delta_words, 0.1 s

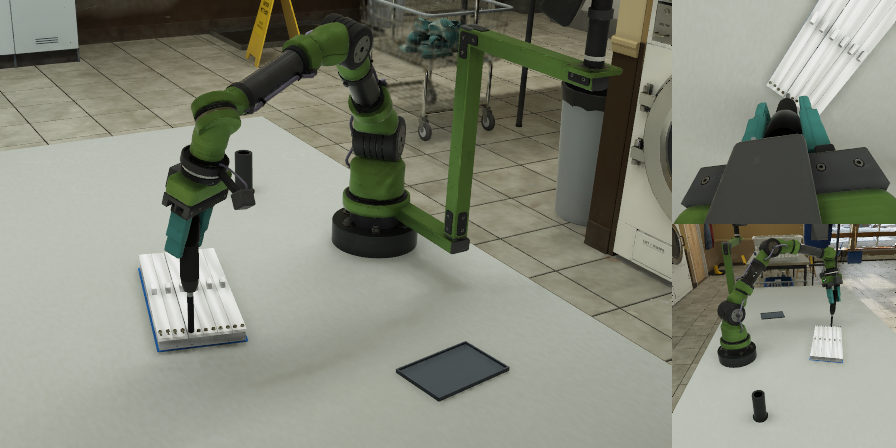R -210 599 1304, -25 96 14, 49 0 87, 36. Camera 1538, 1 40 92, 100 -3 0

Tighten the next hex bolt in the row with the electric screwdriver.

R down 5 tipaway 0 close 36
